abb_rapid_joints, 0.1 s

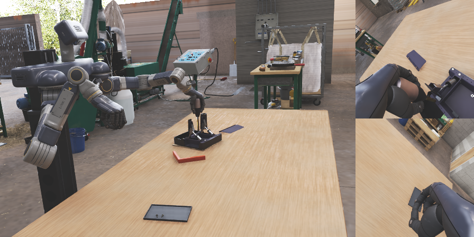R joints 71 65 -38 123 68 -114 25, 383 -320 256, -1 1 -100, 100 0 -1, 0, tips 18 42 106, 20 51 107, 6 45 62, -10 43 56, -22 42 51. L joints 57 85 -80 87 49 -91 76, 559 388 171, 0 -1 -100, -64 -77 1, 27, tips 14 -24 124, 24 -66 125, 6 -66 126, -10 -43 56, -22 -42 51. Torso joints 498. Base. Camera 914 -1442 580, -24 94 -23, 97 23 -6
T_ROB_R: MoveAbsJ [70.8,64.7,-38.1,123.5,67.6,-114.3,24.7], vmax, fine, tool0;
T_ROB_R: g_MoveTo 0.0;
T_ROB_R: Set_thumb [17.8,41.7,106.5];
T_ROB_R: Set_index [19.5,51.1,107.5];
T_ROB_R: Set_middle [6.1,44.9,62.4];
T_ROB_R: Set_ring [-10.1,42.9,56.0];
T_ROB_R: Set_little [-21.6,41.5,51.1];
T_ROB_L: MoveAbsJ [57.4,85.0,-80.1,87.2,48.8,-91.1,75.6], vmax, fine, tool0;
T_ROB_L: g_MoveTo 26.7;
T_ROB_L: Set_thumb [14.5,-24.4,124.4];
T_ROB_L: Set_index [24.2,-66.0,124.9];
T_ROB_L: Set_middle [6.2,-66.3,125.7];
T_ROB_L: Set_ring [-9.8,-42.8,56.1];
T_ROB_L: Set_little [-21.7,-41.6,51.0];
Set_torso [498.0];
Set_base [0.0,0.0,0.0];

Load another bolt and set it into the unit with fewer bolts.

T_ROB_R: MoveAbsJ [70.9,64.7,-38.1,123.5,67.6,-114.3,24.7], vmax, fine, tool0;
T_ROB_R: Set_thumb [19.8,52.7,99.5];
T_ROB_R: Set_index [21.2,41.4,101.3];
T_ROB_R: Set_middle [6.1,44.9,62.3];
T_ROB_R: Set_ring [-10.8,43.1,55.3];
T_ROB_R: Set_little [-21.1,41.5,51.9];
T_ROB_L: MoveAbsJ [57.6,84.7,-80.2,87.2,48.6,-90.9,75.6], vmax, fine, tool0;
T_ROB_L: g_MoveTo 12.0;
T_ROB_L: Set_thumb [16.5,-44.5,119.2];
T_ROB_L: Set_index [22.4,-55.2,121.4];
T_ROB_L: Set_middle [6.0,-58.3,123.2];
T_ROB_L: Set_ring [-9.9,-43.0,55.9];
T_ROB_L: Set_little [-21.2,-41.4,51.2];
